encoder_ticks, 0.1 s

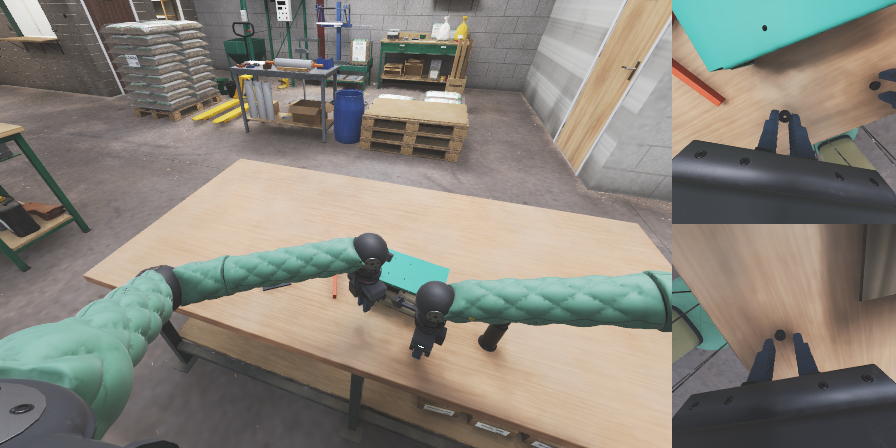R joints 81 35 -116 119 -113 67 10, 564 -65 32, 0 0 -100, 99 -16 -1, 27. L joints 45 38 -65 118 57 -100 -153, 614 100 88, 0 0 -100, -66 -75 0, 15. Torso joints 748. Base. Camera 145 27 759, 74 24 -63, 31 -95 0
2973,2441,729,3401,763,2813,2160,27,2558,2481,1314,3388,2692,910,312,15,748,0,0,2048

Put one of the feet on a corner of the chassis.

2972,2441,728,3402,761,2812,2161,27,2617,2460,1308,3353,2734,898,309,13,749,0,0,2048
